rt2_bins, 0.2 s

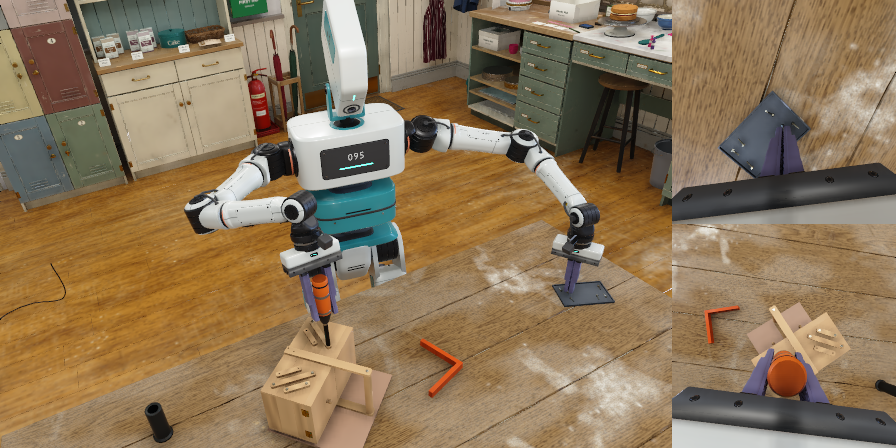R 557 -205 1027, 27 6 -96, 21 -98 0, 37. L 429 568 775, 1 0 -100, -75 -66 0, 2. Base. Camera 1455 -338 1854, -82 16 -55, 25 97 -8

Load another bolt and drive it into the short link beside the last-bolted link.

0 128 128 128 128 128 128 254 128 128 128 128 128 128 255 128 128 128
